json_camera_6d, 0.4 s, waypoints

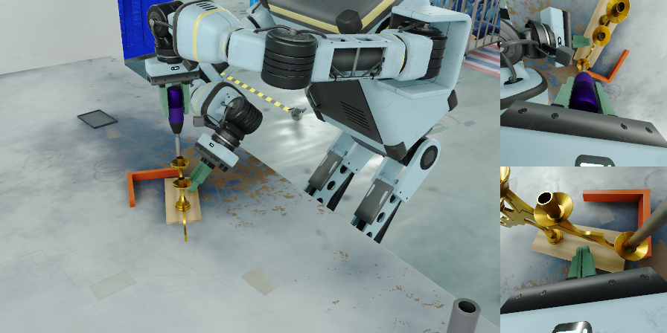R -140 46 1288, -60 80 -3, -56 -40 73, 0. L -172 -131 1258, 1 88 47, -92 19 -34, 36. Base. Camera 1442, 1 -88 -48
{"right": {"position": [-0.140, 0.046, 1.288], "rotation": [-0.572, -0.447, -0.688, -0.564, -0.396, 0.725], "gripper": 0.000}, "left": {"position": [-0.172, -0.131, 1.258], "rotation": [0.393, 0.429, -0.814, -0.920, 0.188, -0.345], "gripper": 0.036}, "base": [0.000, 0.000, 0.000]}

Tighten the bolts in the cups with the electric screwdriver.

{"right": {"position": [-0.140, 0.052, 1.293], "rotation": [-0.579, -0.431, -0.692, -0.565, -0.400, 0.722], "gripper": 0.005}, "left": {"position": [-0.173, -0.130, 1.258], "rotation": [0.393, 0.424, -0.816, -0.919, 0.194, -0.343], "gripper": 0.000}, "base": [0.000, 0.000, 0.000]}
